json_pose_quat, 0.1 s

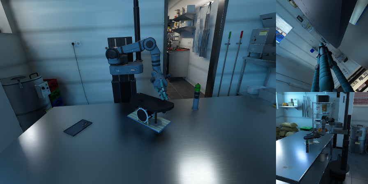R 557 293 172, 97 -1 -24, -24 0 -97, 12. Base. Camera 1293 115 512, -93 2 -37, 4 100 -5
{"arm": {"position": [0.557, 0.293, 0.172], "rotation": [0.434, -0.553, 0.560, -0.438], "gripper": 0.012}, "base": [0.000, 0.000, 0.000]}

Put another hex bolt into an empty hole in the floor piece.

{"arm": {"position": [0.559, 0.294, 0.172], "gripper": 0.007}}
